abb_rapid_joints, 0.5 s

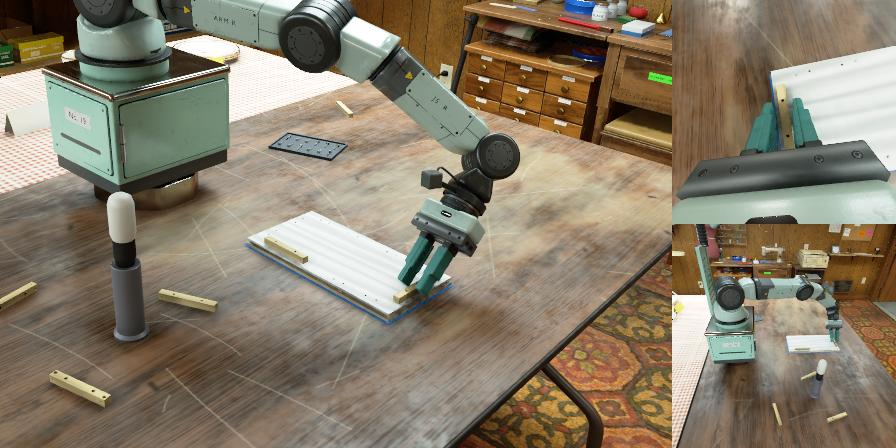R joints -17 88 14 40 -55 83 -44, 593 48 34, -4 -71 -70, -100 5 0, 24. Camera 1155 -823 655, -57 68 -46, 75 66 5
MoveAbsJ [-16.7,88.0,14.0,40.1,-55.5,83.0,-44.1], vmax, fine, tool0;
g_MoveTo 24.1;

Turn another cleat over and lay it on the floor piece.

MoveAbsJ [-15.2,81.4,14.0,47.7,-54.4,82.6,-42.1], vmax, fine, tool0;
